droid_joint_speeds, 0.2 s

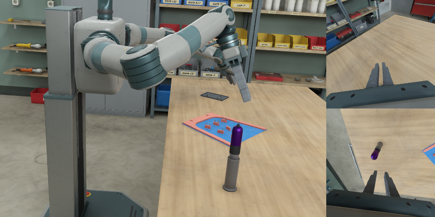R joints 101 67 -76 117 -99 99 -122, 585 -418 312, 40 -14 -90, 19 98 -6, 27. L joints 80 62 -92 85 -140 70 -93, 732 639 90, 46 54 -71, 76 -65 0, 12. Torso joints 634. Base. Camera 335 -1513 632, -1 95 -33, 100 3 6

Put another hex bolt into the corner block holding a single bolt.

[0.00, 0.00, 0.00, 0.00, 0.00, 0.00, 0.00, 0.79, 0.00, 0.00, 0.00, 0.00, 0.00, 0.00, 0.00, 0.91, 0.000, 0.008, -0.294, 0.24]
